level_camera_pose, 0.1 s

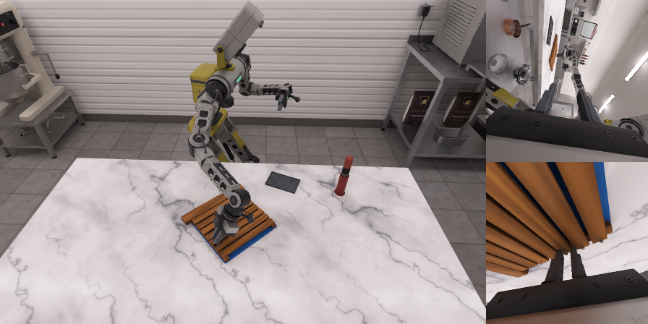R -115 947 653, -45 87 -18, 37 0 -93, 14. L 200 847 1478, -32 -1 -95, 0 -100 1, 40. Base. Camera 987, -1 65 76, 100 1 0
R471737413455587482537500407014 L550712620468499405500400501040 B500500500

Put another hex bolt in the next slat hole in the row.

R472733415456589484534500406014
